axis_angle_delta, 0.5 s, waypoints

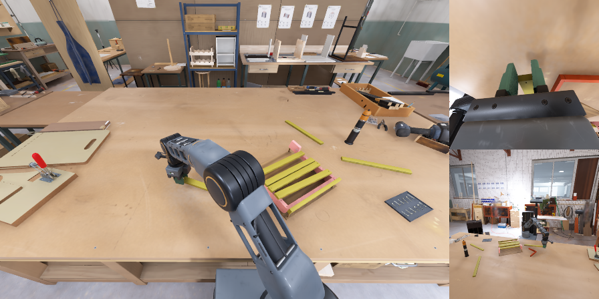R 484 360 828, 0 1 -100, 97 -25 0, 26. Base. Camera 25 167 1382, 76 1 -65, 1 -100 0

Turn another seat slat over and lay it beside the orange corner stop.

position: 0.2 0.5 -4.8; rotation: 0.97 -0.24 -0.09 3.5; gripper: 2.3
base: 0.0 0.0 0.0
